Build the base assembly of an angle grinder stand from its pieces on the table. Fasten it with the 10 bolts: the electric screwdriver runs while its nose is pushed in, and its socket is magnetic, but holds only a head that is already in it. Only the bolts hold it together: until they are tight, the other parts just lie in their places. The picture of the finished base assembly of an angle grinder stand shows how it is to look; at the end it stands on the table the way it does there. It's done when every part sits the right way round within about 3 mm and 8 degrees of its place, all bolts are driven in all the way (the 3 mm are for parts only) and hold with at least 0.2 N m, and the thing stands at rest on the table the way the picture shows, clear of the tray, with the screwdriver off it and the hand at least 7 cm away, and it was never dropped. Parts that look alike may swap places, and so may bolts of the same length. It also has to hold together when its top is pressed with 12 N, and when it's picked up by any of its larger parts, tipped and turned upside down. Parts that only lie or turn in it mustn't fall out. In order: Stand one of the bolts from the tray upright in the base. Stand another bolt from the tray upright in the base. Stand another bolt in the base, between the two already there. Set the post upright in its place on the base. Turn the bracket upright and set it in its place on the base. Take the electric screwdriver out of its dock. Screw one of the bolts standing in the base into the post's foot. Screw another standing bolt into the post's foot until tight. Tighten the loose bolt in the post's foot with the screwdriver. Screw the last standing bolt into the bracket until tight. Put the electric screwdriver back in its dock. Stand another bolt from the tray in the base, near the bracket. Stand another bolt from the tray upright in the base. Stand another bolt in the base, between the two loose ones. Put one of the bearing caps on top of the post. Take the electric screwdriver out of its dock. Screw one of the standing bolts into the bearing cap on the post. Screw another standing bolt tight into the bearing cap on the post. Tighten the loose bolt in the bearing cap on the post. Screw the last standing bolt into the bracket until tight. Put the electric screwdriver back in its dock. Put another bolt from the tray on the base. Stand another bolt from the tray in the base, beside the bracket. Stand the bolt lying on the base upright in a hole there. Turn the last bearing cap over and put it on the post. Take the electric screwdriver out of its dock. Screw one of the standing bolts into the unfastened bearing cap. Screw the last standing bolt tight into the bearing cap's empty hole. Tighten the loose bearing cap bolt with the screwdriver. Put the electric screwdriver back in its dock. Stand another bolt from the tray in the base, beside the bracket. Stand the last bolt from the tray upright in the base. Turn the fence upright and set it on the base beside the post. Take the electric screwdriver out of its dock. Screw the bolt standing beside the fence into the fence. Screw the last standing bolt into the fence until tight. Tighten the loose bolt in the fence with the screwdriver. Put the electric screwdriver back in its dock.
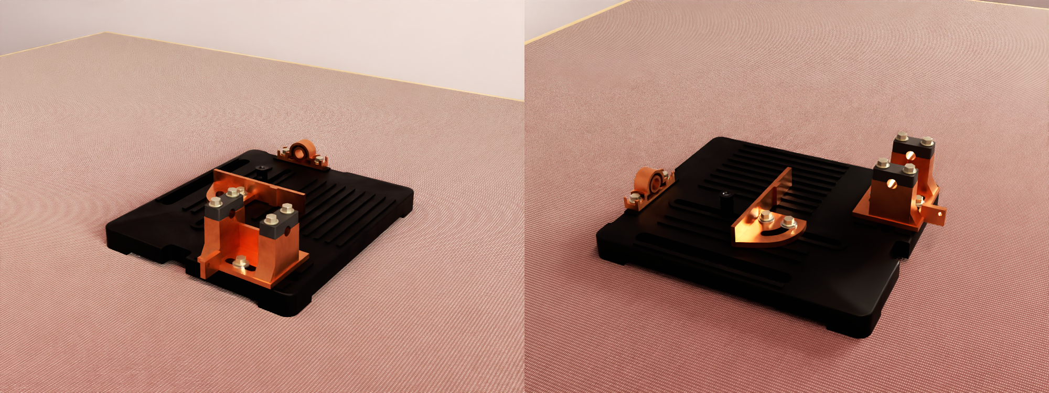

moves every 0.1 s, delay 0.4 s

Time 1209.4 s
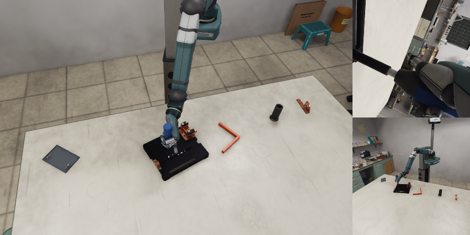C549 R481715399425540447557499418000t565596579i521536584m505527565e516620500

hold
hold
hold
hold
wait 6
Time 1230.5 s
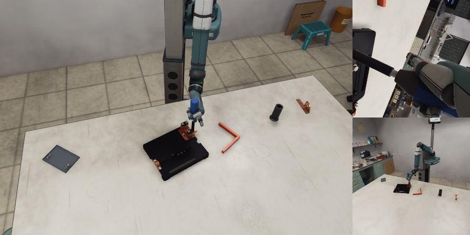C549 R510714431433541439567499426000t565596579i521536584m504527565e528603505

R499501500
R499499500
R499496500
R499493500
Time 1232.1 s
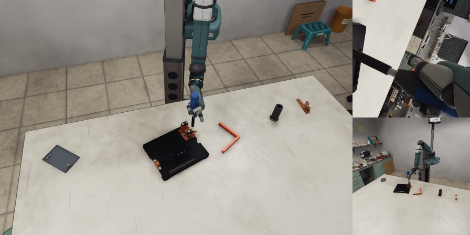C549 R510705431432540438567499426000t565596579i521536584m505527565e528596510

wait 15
R500500500
R497503498501500500500
R492507496501501500500
R490508494501501501500
R491507494501501501500
R495504497
hold
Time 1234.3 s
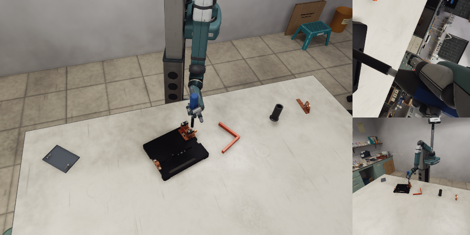C549 R508707430432540439567500425000t565596579i521536584m505527565e528598509

hold
hold
hold
hold
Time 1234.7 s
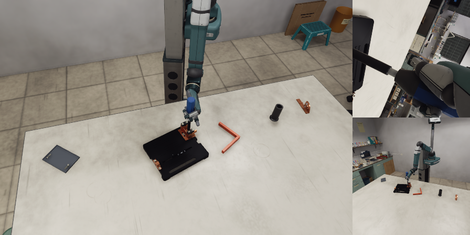C549 R505709429430539440566501425000t565596579i521536584m505527565e526600507

hold
R500499500
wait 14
R501500500
R501502501
R501504501
R501505501
R501505500
R501504500
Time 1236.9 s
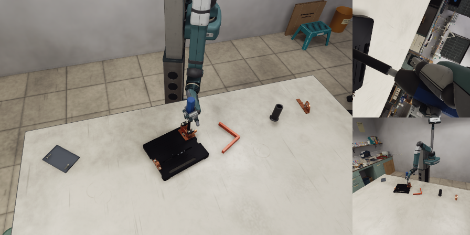C549 R505710429430539440566501425000t565596579i521536584m505527565e526600507

R500504500
R500504500
R500504500
R499504500
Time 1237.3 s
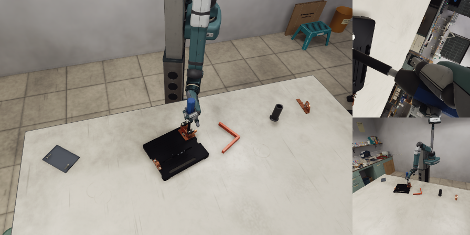C549 R506711429431540440566501425000t565596579i521536584m505527565e526602506

R499504500
hold
hold
hold
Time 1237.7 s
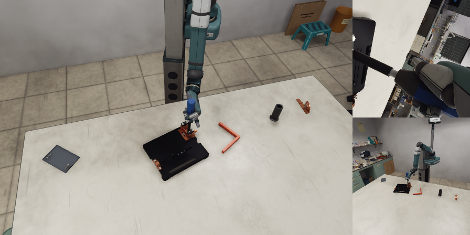C549 R506712428431540440566501425000t565596579i521536584m505527565e526602506

hold
hold
hold
hold
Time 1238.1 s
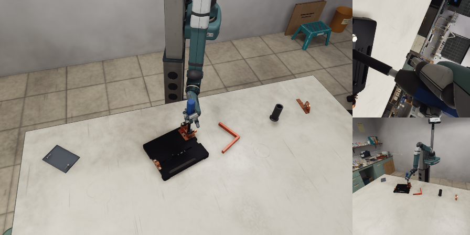C549 R506712428431540440566501425000t565596579i521536584m505527565e526602506

hold
hold
hold
hold
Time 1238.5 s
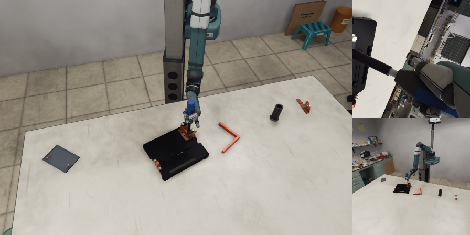C549 R506712428431540440566501425000t565596579i521536584m505527565e526602506

hold
hold
hold
hold
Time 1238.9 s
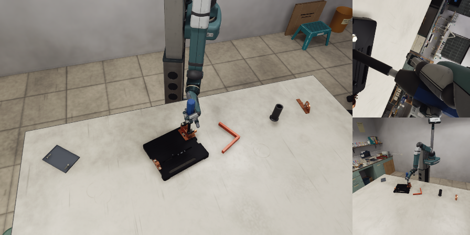C549 R506712428431540440566501425000t565596579i521536584m505527565e526602506

hold
hold
hold
hold
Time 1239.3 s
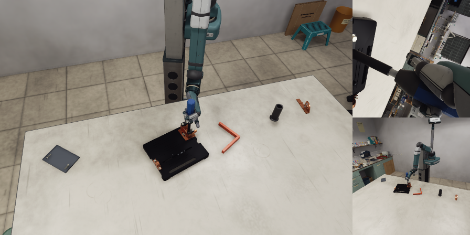C549 R506712428431540440566501425000t565596579i521536584m505527565e526602506

hold
hold
hold
R499503500
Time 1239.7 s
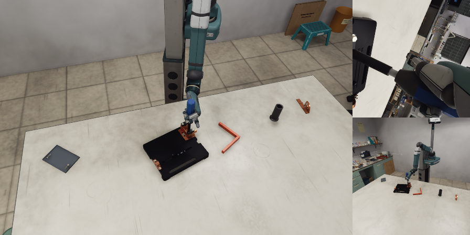C549 R506712428431540440566501425000t565596579i521536584m505527565e526602506

R499504500
hold
R499503501
hold
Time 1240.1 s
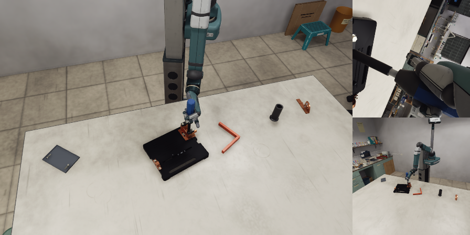C549 R506712428431540440566501425000t565596579i521536584m505527565e526602506

hold
R500503501
hold
hold
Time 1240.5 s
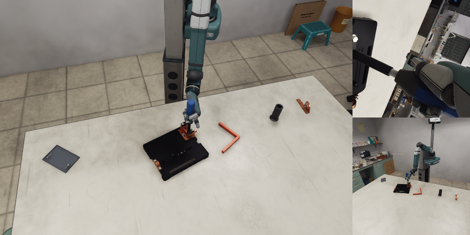C549 R505712428431540440566501425000t565596579i521536584m505527565e526603506

R499503501
hold
R499504500
hold
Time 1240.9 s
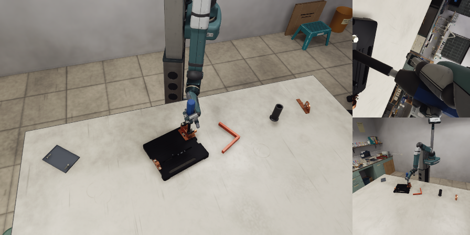C549 R506713428431540440566501425000t565596579i521536584m505527565e526603506

hold
hold
R499503501
hold
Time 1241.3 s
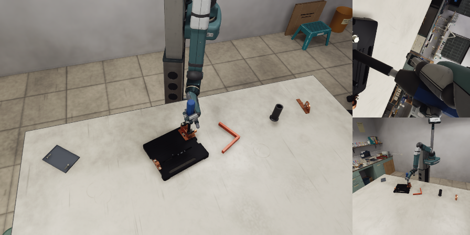C549 R506713428431540440566501425000t565596579i521536584m505527565e526603506

hold
R499504501
hold
hold
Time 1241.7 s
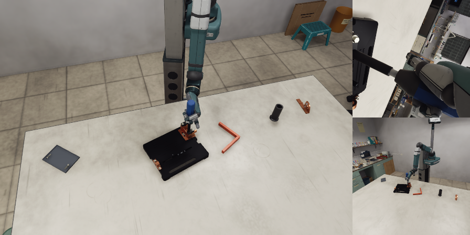C549 R506713428431540440566502425000t566595579i521537584m504527565e526603505

hold
R498504501
hold
hold
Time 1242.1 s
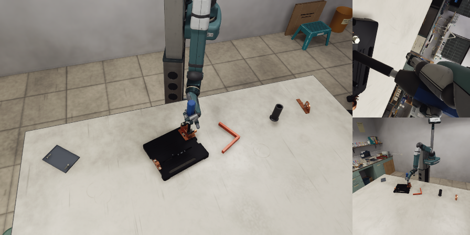C549 R506713428431540440566502425000t565596579i521536584m504527565e526604505

hold
hold
hold
hold
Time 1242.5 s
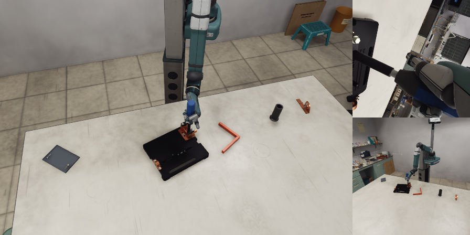C549 R506714428431540440566502425000t565596579i521536584m504527565e526604505

hold
hold
hold
hold
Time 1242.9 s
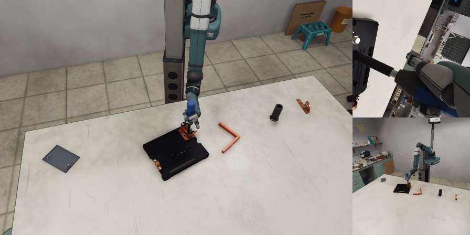C549 R506714428431540440566501425000t565596579i521536584m504527565e526604505

hold
hold
hold
hold
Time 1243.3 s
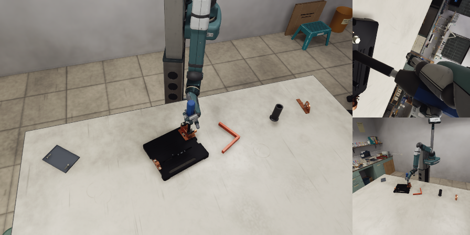C549 R506714428431540440566501425000t565596579i521536584m504527565e526604505

hold
hold
hold
hold
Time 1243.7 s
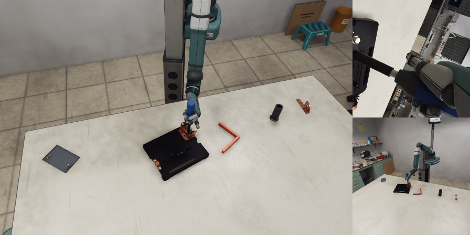C549 R506714428431540440566501425000t565596579i521536584m504527565e526604505

hold
hold
hold
R499503501
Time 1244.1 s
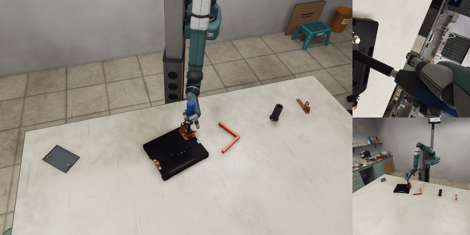C549 R506714428431540440566501425000t565596579i521536584m504527565e526604505

R499502501
R499501501
R499498501
R499494501
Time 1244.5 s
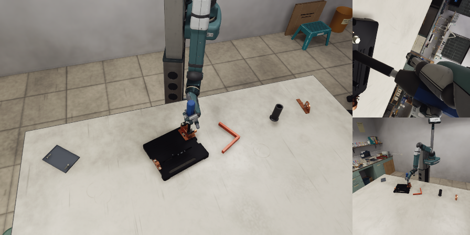C549 R506714428431540440566501425000t565596579i521536584m504527565e526604505

R499489501
R499483501
R499482501
R500486501
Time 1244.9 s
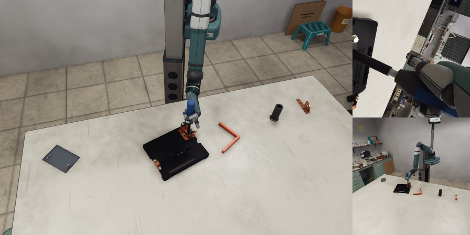C549 R506713428431540440566502425000t565596579i521536584m505527565e526603506

R500492500
R500496500
hold
hold
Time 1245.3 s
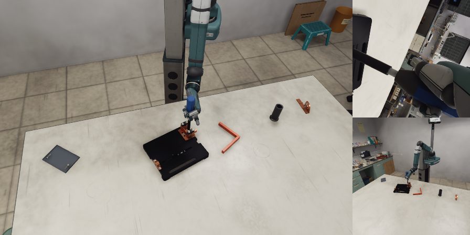C549 R505706428430539440566501425000t565596579i521536584m505527565e526598509

hold
hold
hold
hold
hold
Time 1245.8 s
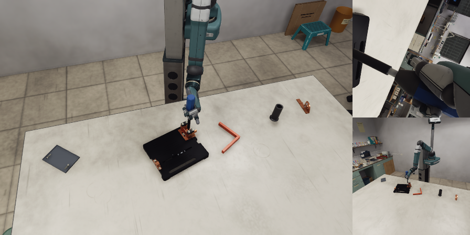C549 R505706428430539440566501425000t565596579i521536584m505527565e526597509

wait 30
R502498500
R505495500
R514494498500497499500
R526494497500495500500
R538496496500493500500
R546497496501491499500
R550499497501491499500
R552500498500490499500
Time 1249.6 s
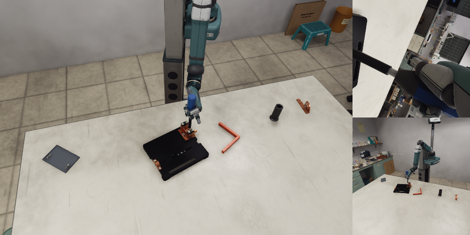C549 R509704428432539438567501426000t565596579i521536584m505527565e529596510

R553500500500490499500
R553499500500490500500
R553499503501490500500
R553499506501490499500
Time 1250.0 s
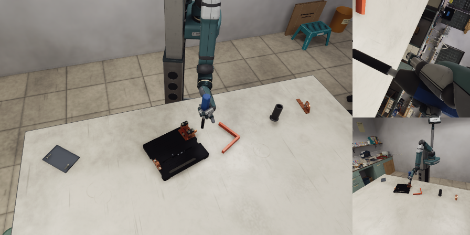C549 R527703426440539431576501435000t565596579i521536584m505527565e538595509

R552499508501490499500
R551498510500490499500
R551498511500490499500
R550499512500490499500
